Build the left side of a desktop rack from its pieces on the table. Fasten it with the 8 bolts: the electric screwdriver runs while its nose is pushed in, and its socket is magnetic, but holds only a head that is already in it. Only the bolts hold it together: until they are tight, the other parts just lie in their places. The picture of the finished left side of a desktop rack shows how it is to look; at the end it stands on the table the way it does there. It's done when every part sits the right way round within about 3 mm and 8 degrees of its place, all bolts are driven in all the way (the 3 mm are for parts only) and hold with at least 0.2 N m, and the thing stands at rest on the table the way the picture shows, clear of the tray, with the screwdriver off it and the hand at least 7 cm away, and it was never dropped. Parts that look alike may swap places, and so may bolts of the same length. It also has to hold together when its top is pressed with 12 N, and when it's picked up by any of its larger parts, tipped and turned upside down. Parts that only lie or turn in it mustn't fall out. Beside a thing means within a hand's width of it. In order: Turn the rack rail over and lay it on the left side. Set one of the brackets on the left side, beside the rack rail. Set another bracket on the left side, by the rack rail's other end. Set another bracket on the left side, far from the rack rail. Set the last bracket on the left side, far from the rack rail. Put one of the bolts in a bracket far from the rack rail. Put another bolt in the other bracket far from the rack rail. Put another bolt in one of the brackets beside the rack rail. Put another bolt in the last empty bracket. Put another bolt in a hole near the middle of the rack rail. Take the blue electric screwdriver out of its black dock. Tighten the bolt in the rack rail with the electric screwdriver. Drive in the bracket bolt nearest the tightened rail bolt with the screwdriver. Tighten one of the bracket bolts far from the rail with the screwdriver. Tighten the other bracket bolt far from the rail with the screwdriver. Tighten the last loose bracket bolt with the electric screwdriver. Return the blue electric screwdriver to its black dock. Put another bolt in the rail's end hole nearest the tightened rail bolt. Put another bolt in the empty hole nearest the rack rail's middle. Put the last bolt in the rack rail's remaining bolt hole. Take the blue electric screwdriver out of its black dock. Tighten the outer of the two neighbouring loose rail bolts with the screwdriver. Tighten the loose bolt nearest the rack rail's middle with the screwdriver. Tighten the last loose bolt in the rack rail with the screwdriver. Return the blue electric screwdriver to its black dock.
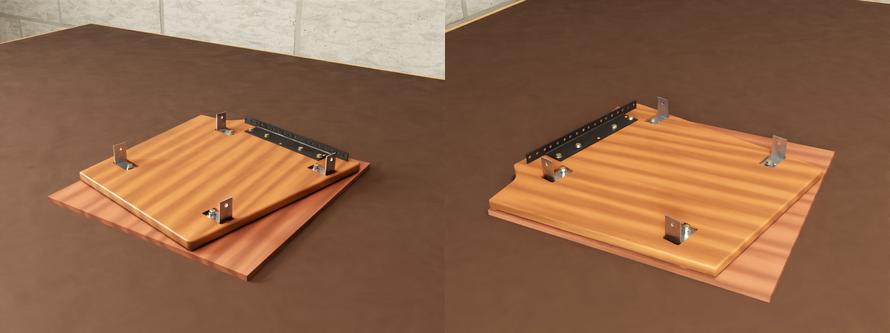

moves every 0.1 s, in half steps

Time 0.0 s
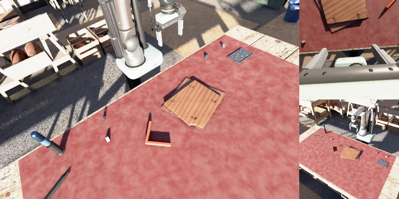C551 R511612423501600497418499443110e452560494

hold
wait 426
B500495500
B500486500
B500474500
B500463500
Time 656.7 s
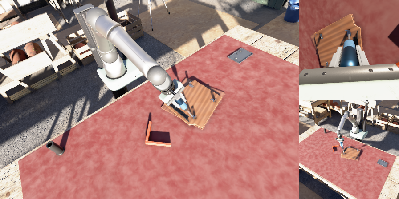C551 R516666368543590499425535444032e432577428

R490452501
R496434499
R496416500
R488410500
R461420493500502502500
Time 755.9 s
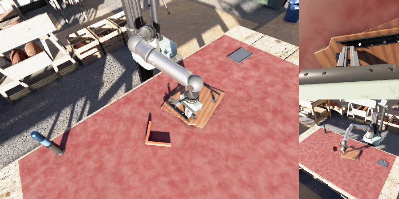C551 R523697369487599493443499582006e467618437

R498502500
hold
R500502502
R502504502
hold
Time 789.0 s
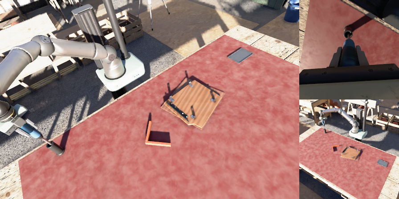C551 R345644336498600503540498591032e355596425

R562458508500474500500e515478510
R580484512500466500500
R585500518500462500500
R589504519500462500500e510478519
R589500521500464500500
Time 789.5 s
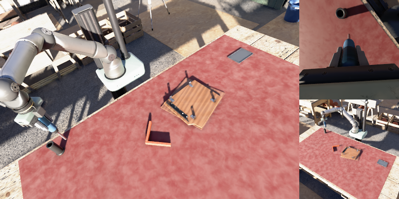C551 R368642340497600502508499600032e359589429

R585500520500462500500
R585502516500462498500e510492503
R586506513500462498500
R591506515502462500500
R595504514500462500500e517498488
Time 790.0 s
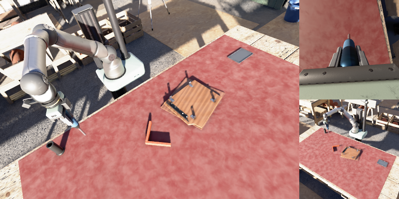C551 R392643344496600501472498596032e363586430

R590504513500462500500
R586506513500464498500
R591508515500464498500e520504479
R591510517500462500500
R591510515500462500500
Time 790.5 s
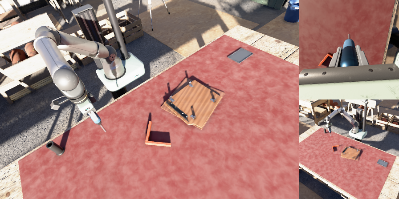C551 R417646347497600499439498579032e368586425

R591506517500462500500e526508468
R589504515500462500500
R593504515502462500500
R597504516502462500500e542512463
R595508516500462498500
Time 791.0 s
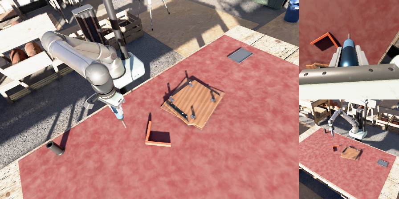C551 R444648351497600499415498552032e378589415

R591510517500464498500
R589512517500464500500e544518466
R587512515500462500500
R589510517500462498500
R593506519500462498500e557522471
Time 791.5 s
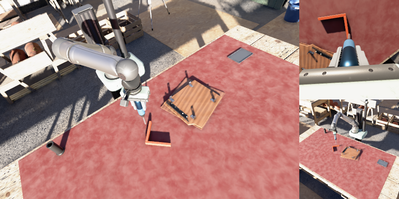C551 R469652356498600498402499518032e391593406

R591504519500462500500
R591504519500462500500e567522473
R589504519498464500500
R585508520500464500500
R585508520500462498500e568528481
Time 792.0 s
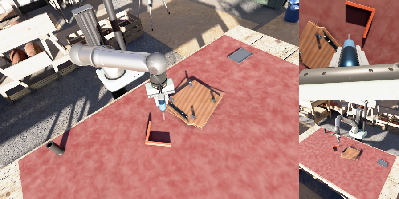C551 R495654361499600498402498482032e410599400

R587510517500462498500
R589510517500462500500
R593508521498462500500e586530497
R583508518498468498500
R564506514500474498500
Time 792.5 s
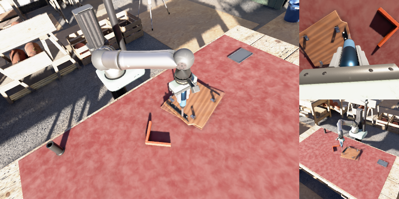C551 R519657366500600497413499450032e432608398

R543502509500480500500
R529500504500486500500
R514500502
R504502500
hold
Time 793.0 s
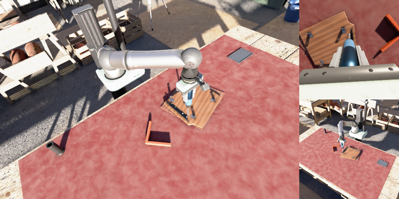C551 R525657367501600497418499443032e439610399

hold
hold
hold
hold
R500498500500498500500
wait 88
R498502500
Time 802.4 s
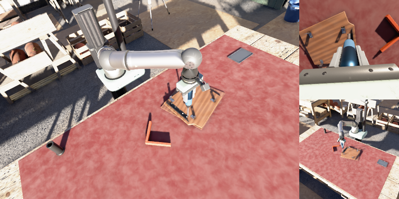C551 R525658367501600497418499443032e439610399

R496510502
R494516503
R496514502
R496510502
R498506502
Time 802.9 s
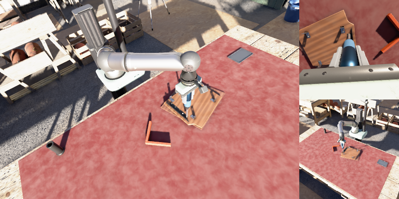C551 R524661368501600497418499443032e437610398

R500502502
R500502502
R500502500
hold
R498500500
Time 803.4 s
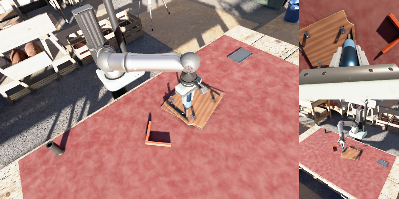C551 R524662368501600497418499443032e437611398

R498498500
R498498498
R498498500
hold
hold
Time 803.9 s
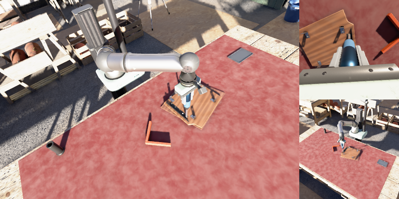C551 R523662368501600497418499443032e436611398

R498498500
Re496506497
R498498502
hold
hold
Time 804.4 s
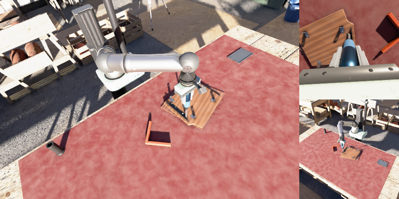C551 R523662368501600497418499443032e436611397

R502498500
R502496502
R500494502
R500490500
R504484500
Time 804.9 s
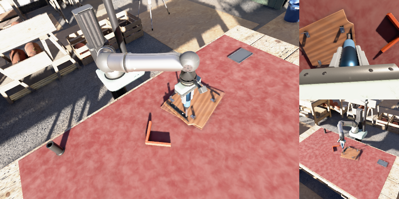C551 R523661368501600497418499443032e436611398

R506480499
R506480497
R506486497
R506490497
R504492498
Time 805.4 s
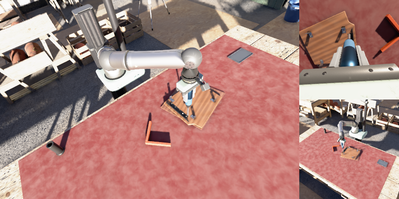C551 R525657367501600497418499443032e439610399

R502494500
hold
hold
hold
hold
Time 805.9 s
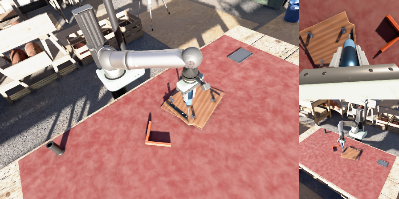C551 R525657367501600497418499443032e439610399

hold
hold
hold
hold
hold
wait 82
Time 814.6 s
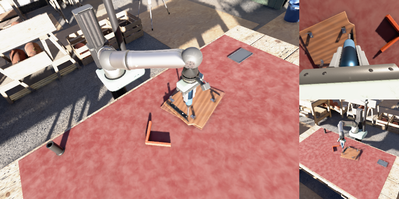C551 R525657367501600497418499443032e439610399

R494500499501500496500
R485504496505500489500
R477506493508500485500
R473508491510500483500
R471508492510500481500
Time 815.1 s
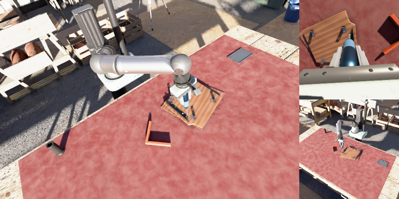C551 R520659366513599503419512443032e429611396

R470510490508500481500e433518478
R473510491508500483500
R477508493508500485500
R485506496505500489500
R494508497
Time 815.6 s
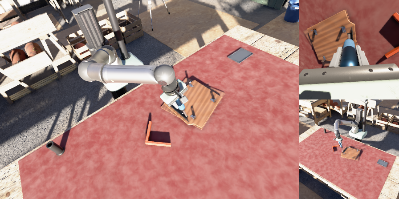C551 R514662364526596509421526444032e414615391

R498506500
hold
hold
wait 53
R502498500
R502500500
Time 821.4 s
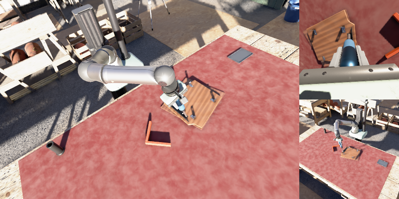C551 R514663364526596509421526444032e414615391

R500502502
R500502502
R500502502
R500502502
R498500502
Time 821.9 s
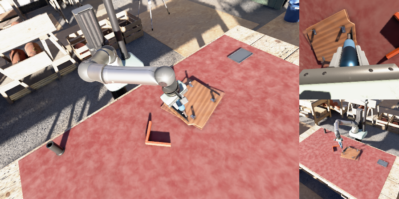C551 R514664364526596509421526444032e414615391

R498500500
R498500498
hold
R498500500
R494502501502500498500
